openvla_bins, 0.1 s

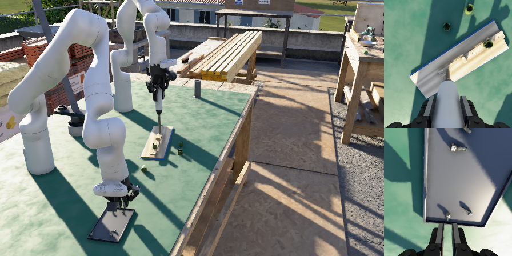R -219 231 1060, -1 71 71, -100 -2 1, 10. L -145 -143 1476, -1 91 42, -61 32 -72, 32. Camera 702, 1 -91 -42

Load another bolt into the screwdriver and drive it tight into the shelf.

128 128 128 128 128 128 30 128 129 128 128 128 128 0
